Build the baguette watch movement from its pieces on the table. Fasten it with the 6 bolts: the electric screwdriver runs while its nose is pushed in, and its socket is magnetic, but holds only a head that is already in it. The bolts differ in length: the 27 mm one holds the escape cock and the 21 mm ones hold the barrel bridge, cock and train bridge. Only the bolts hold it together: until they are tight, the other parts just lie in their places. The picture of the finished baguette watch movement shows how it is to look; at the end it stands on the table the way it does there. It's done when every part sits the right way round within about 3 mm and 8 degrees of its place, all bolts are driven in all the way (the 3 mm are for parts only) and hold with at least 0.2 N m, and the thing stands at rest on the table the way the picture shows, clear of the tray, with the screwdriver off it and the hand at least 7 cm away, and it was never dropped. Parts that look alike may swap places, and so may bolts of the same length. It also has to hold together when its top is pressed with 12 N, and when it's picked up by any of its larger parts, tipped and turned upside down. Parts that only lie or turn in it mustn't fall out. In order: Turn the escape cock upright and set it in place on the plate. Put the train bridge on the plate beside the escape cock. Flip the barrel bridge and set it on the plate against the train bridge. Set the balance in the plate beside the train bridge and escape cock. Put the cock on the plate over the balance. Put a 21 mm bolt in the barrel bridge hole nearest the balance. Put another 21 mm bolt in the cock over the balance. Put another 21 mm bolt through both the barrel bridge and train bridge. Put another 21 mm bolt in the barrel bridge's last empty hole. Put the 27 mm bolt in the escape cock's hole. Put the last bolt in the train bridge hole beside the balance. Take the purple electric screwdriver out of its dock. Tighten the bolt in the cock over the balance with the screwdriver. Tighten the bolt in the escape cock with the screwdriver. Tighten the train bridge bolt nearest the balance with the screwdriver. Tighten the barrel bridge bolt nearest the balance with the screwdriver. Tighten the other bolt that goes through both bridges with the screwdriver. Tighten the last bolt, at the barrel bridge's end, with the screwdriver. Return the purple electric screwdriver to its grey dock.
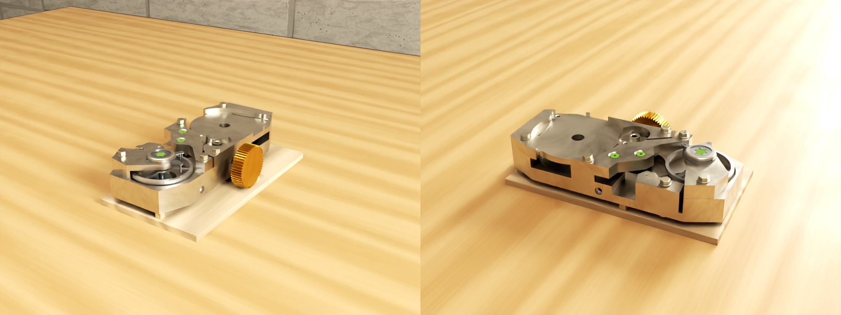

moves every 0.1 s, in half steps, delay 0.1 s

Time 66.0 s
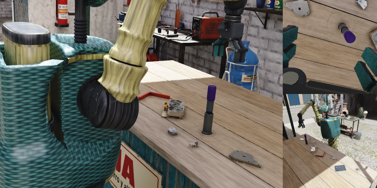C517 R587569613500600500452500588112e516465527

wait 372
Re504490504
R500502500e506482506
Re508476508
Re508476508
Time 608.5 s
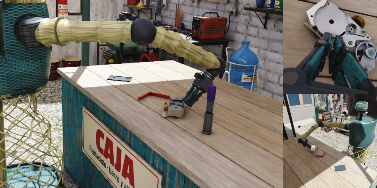C517 R565641690442578477464500593008e501551647

hold
R496502500
R498498496
R502498498
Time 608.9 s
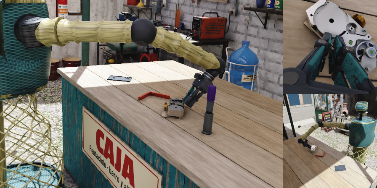C517 R565641690442578477464500593008e501551647

hold
R500500506
R496498504
R494498498
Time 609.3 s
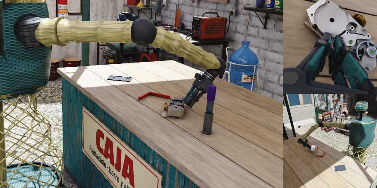C517 R565641691442578477464500593008e502551648

R498498496
R502500500
hold
R498500504
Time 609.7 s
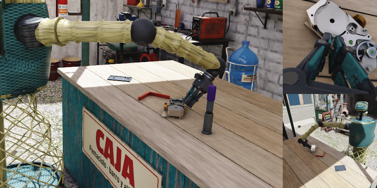C517 R565641690442578477464500593008e501551647

R496498502
R498498500
R498500498
R500502500
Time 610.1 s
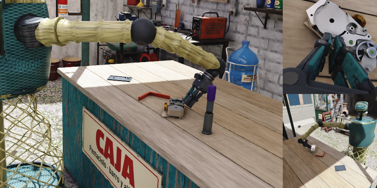C517 R565641690442578477464500593008e501551647

hold
R500502502
hold
R498502500
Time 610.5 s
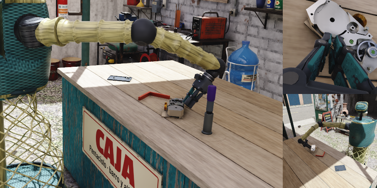C517 R565642690442578477464500593008e502551648

hold
hold
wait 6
R500500502500500500514
R500500502500500500507
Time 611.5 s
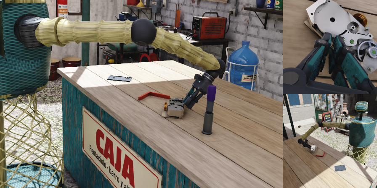C517 R565643690442578477464500593008e502551648

hold
R498498500
hold
hold
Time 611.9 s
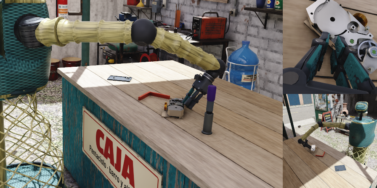C517 R565643690442578477464500593015e502552648

hold
hold
hold
hold
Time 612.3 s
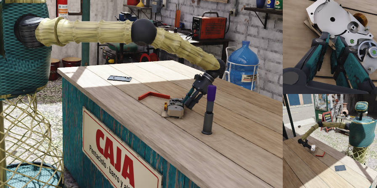C517 R565643690442578477464500593015e502552648

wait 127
R498492500
R498478502
R498460502
R498442502
R498434500e494458496
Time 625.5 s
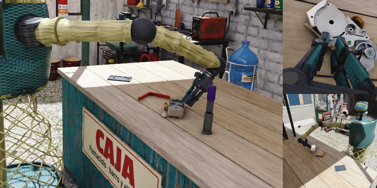C517 R565638690442578477464500593015e501549647

R500442500
R500460502
R500482502
hold
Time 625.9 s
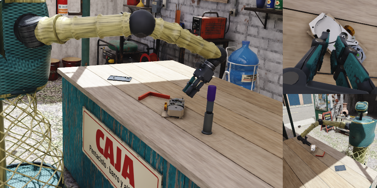C517 R565627690442578477464500593015e500542646

hold
hold
hold
hold
B500500502
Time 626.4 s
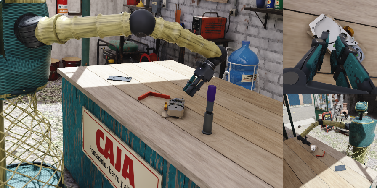C517 R565626690442578477464500593015e500542646

R500498516500498500500 B500500513
R505498550500494500500 B500500530
R510498592498488500500 B500500544
R504498604498488500500 B500500550
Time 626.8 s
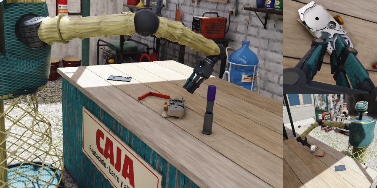C517 R568627710444578473456499590015e504542657

R495496576498492498500 B500500546
R492494516500498498500 B500500532
R499496450502506498500
R510504402502512500500
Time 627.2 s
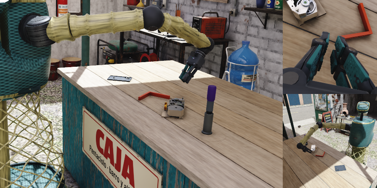C517 R566625748449578463442501582015e512541691

R512510398502512502500e492504418
R503500442500508500500
R494492480
R490490498
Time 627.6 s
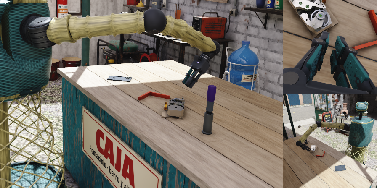C517 R569627730447578468448500585015e511541678

hold
R492496504
hold
R500504498
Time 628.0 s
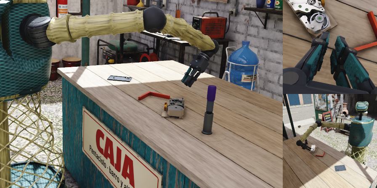C517 R567626731447578467448501585015e511539676

R504504494
R506506490502500500505
R496506498502490498500
R480500518504476494500
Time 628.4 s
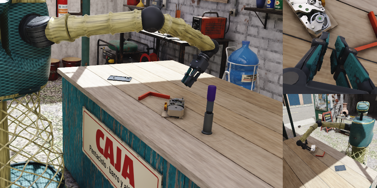C517 R568627730448579467448501585020e511540676

R471494535506468492497
R467494537506466492500
R467496537508464492500e496486490
R469500535510464492500
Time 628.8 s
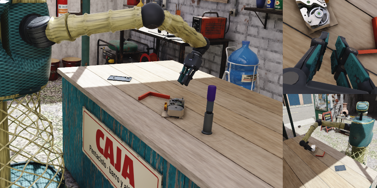C517 R562626736461582459429501570017e510536675

R473502529510464492500
R474504524510464494500
R471502529510464496500e496492486
R469496535512464496500
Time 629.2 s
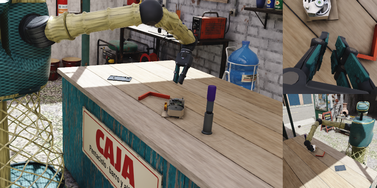C517 R556627742477587457413501549017e509532673

R469498533512464496500
R471500531512464496500
R471500531512464498500
R469498533512464498500e496498488
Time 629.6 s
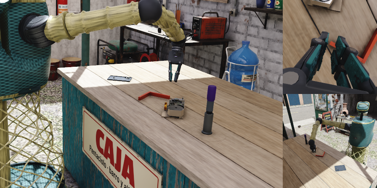C517 R550627749491591460403501523017e508530671

R469498533512464500500
R469500533512464500500
R471500533512464500500
R469500533512464502500e500504488
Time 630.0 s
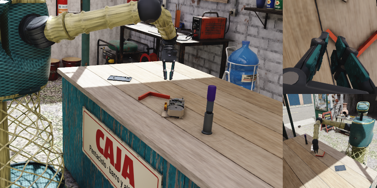C517 R543627756502594467400501496017e507529668

R469498533512464502500
R471500533512464504500
R469500533510464504500
R469500535510464504500e500508492
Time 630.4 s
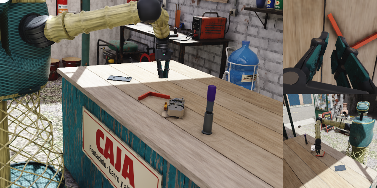C517 R537627763508597476405500469017e507529667

R469500535512464506500
R469502531512464508500
R469500533510464508500
R467500533510464508500
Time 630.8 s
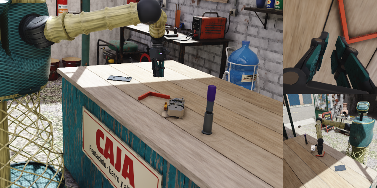C517 R530627770509599487417500445017e507531666

R467498533510464508500e502510498
R467498533510464508500
R469500533508464508500
R469502533508462510500
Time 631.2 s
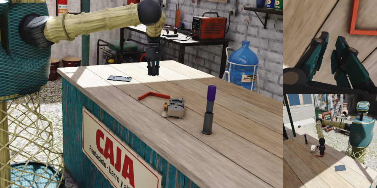C517 R523627777506600495435500424017e507532666

R469500533506464510500e506514510
R469498533506464512500
R469500533506464512500
R469500533506464512500
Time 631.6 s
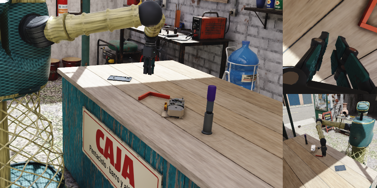C517 R516627784498600500458500409017e508534669

R469500531504464512500
R469498531504464512500e506512526
R467500531502464512500
R467500531502464512500
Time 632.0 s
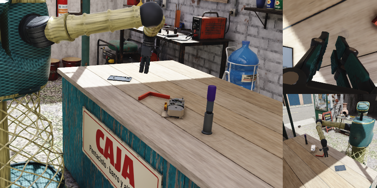C517 R510627791489599502484500401017e510535674

R469498533500464512500e509512538
R469500533500464512500
R467502531498464514500
R467500531498464514500
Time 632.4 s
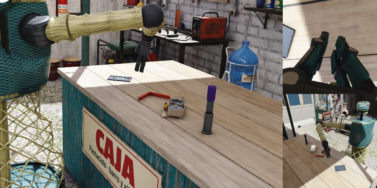C517 R503627797481598498511500401017e511538682

R469498533498464512500
R469498533498464512500e503514554
R469500531496464512500
R469502529494464510500
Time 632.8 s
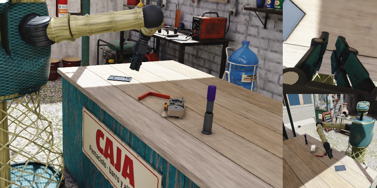C517 R496627804473596489538500407017e512539693

R469498531494464510500
R467498531492464510500e497512566
R469500531492464510500
R469502531492464510500
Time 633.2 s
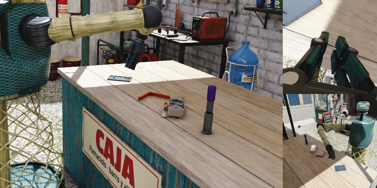C517 R489627810470593477561500421017e512541706

R469498531490464510500
R469498529490464508500
R469500529490464506500e487508570
R469500531490464506500
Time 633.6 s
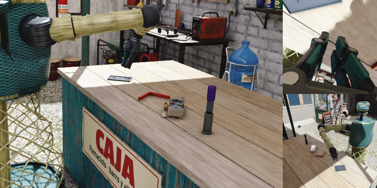C517 R483627817472589463580500440017e510542721

R471504531488464506500
R469506529488464506500
R469506529488464504500
R471506529488464504500e473512573
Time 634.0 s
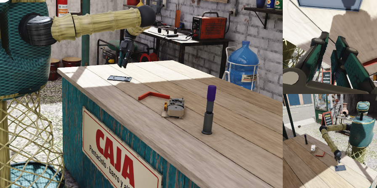C517 R476628823480584449593500464017e506544737

R471510531486464502500
R471514531486464502500e463498577
R471516531488464500500e453478581
R471522531488464500500
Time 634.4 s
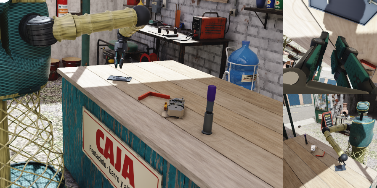C517 R470630830493578437599501490017e499545753

R473538529488466500500
R476554526490470500500e457516569
R484554516494480498500e461498557
R492542508
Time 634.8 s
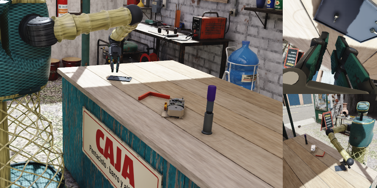C517 R464640835508572431599501513017e489546769

R498524502
hold
hold
hold
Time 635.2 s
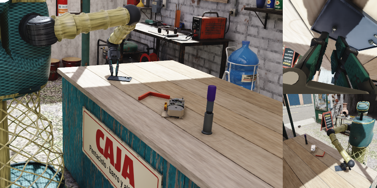C517 R464644836510572431599500515017e486546773

hold
hold
hold
hold
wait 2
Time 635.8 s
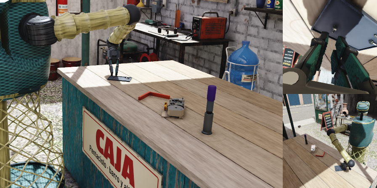C517 R464644836510572432599500515017e486546773

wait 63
R500506500
R500516500
R500520500
R500518500
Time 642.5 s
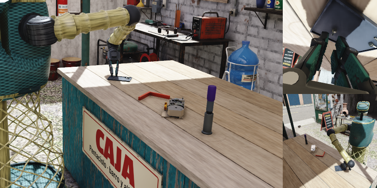C517 R464646836510572432599500515017e486547773

R500512500
hold
hold
hold
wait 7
